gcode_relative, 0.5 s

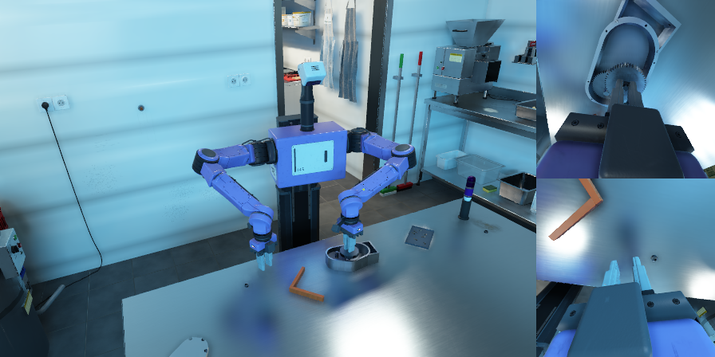R 501 -319 87, 0 1 -100, 49 -87 -1, 26. L 493 24 85, 1 3 -100, 94 33 2, 11. Base. Camera 1581 -510 964, -88 18 -43, 22 97 -5

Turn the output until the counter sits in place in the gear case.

T1 G91 G1 X0.0 Y2.8 Z0.7 A0.0 B0.0 C-0.5 S30.2
T2 G91 G1 X-1.6 Y11.4 Z38.2 A-0.1 B0.0 C9.0 S0.1
